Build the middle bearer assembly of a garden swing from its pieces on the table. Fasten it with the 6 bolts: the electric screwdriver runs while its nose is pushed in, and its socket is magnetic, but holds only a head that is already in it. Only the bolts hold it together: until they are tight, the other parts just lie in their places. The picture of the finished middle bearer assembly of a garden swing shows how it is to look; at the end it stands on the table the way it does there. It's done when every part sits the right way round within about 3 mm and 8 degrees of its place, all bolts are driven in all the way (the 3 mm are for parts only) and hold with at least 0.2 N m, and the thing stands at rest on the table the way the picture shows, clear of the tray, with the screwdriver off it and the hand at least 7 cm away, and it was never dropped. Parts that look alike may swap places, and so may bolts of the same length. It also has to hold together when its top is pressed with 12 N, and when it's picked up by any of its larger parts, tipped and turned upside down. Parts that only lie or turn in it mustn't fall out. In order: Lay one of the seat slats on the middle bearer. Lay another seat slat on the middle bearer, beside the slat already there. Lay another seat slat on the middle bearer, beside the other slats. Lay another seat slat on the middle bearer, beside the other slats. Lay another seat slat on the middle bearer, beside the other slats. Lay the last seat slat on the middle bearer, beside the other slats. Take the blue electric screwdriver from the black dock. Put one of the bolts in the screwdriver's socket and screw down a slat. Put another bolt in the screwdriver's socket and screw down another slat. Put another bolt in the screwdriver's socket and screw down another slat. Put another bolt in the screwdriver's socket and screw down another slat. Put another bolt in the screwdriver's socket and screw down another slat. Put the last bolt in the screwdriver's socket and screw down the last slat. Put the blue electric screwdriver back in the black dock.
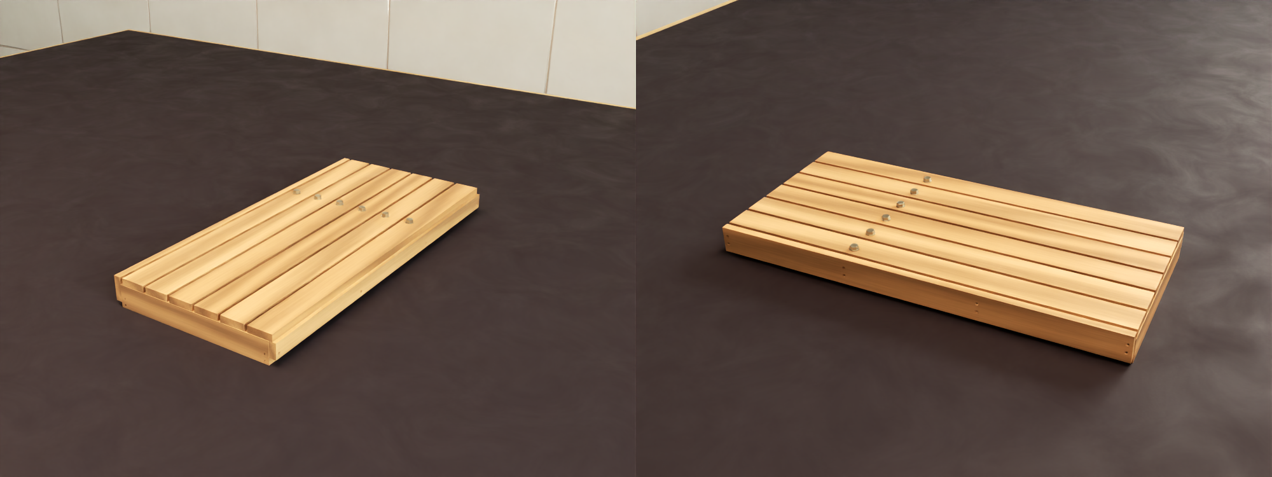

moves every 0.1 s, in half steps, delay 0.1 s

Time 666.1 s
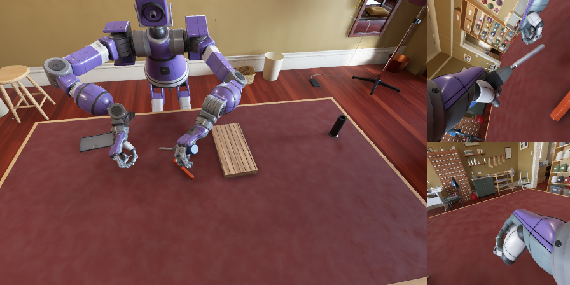C547 R421678384558574464450497413000t518541605i519554607m506545563r490543556e343617454 L476659371503586450582526551000t519433615i522426625m505457621r487439621e524639474

L429504441
L432506449
L443506460
L458510481
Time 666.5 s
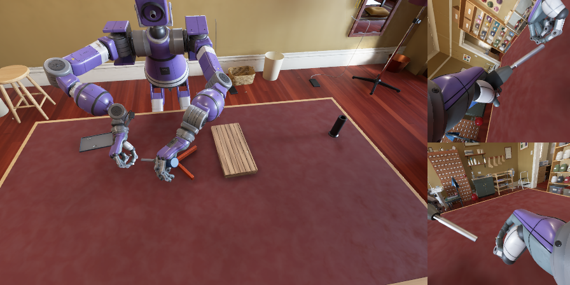C547 R421678384558574464450497413000t518541605i519554607m506545563r490543556e343617454 L461661359503586450582526551000t519433615i522425625m505457621r487439621e506635464

L472512498
L486510503
hold
hold
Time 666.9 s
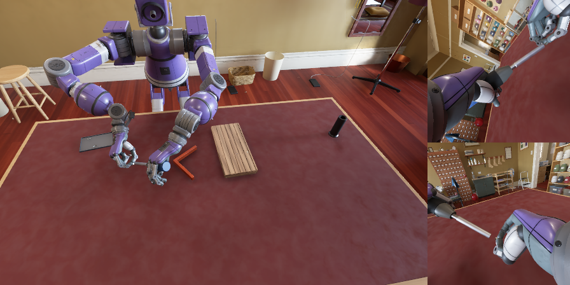C547 R421678384558574464450497413000t518541605i519554607m506545563r490543556e343617454 L456663358504586449582526551000t519433615i522425625m505457621r487439621e500635462

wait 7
L500498502
hold
R502500500
R508496497
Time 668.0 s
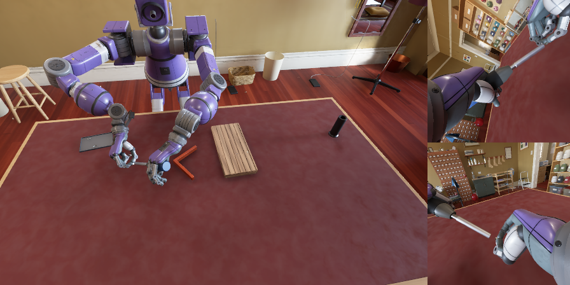C547 R421678384558573464450497413000t518541605i519554607m506545563r490543556e343617454 L456663358504586449582527551000t519433615i522425625m505457621r487439621e500635462

R514494495
R512492495
R508492497
R506492500
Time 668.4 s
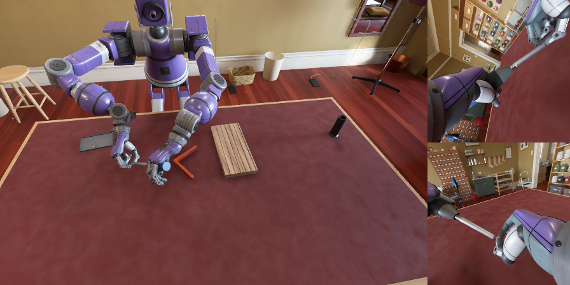C547 R423677383558574464450497413000t518541605i519554607m506545563r490543556e345617453 L456663358504586449582527551000t519433615i522425625m505457621r487439621e500635462

R504494500
hold
Ri501495497
hold
